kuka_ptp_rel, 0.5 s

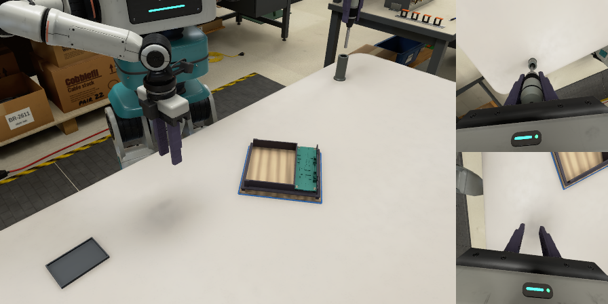R joints 109 31 -115 107 -78 71 -37, 429 -119 147, 0 1 -100, 95 30 1, 40. L joints 79 129 -74 87 97 -98 -45, 88 707 241, 2 0 -100, -6 -100 0, 37. Torso joints 351. Base. Camera 1157 -319 718, -71 35 -61, 45 89 -1

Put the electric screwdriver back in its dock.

L: PTP_REL {A1 1.70, A2 0.78, A3 -5.13, A4 2.13, A5 -0.62, A6 3.96, A7 0.66}
L: GRIP(20.3)
